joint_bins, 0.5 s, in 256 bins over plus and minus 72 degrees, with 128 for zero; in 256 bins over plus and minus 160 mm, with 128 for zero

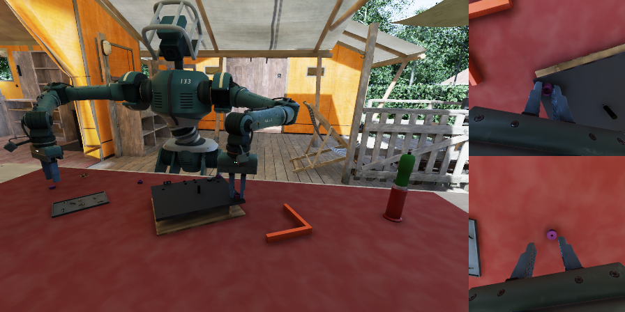R joints 85 71 -101 106 84 -75 56, 416 -361 47, 1 0 -100, -34 -94 -1, 40. L joints 69 58 -74 93 79 -89 34, 480 331 70, 0 0 -100, 0 -100 0, 18. Torso joints 334. Base. Camera 1063 391 370, -95 -11 -30, -13 99 2

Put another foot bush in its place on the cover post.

128 128 128 128 128 128 128 92 127 128 128 128 128 129 128 77 128 128 128 128
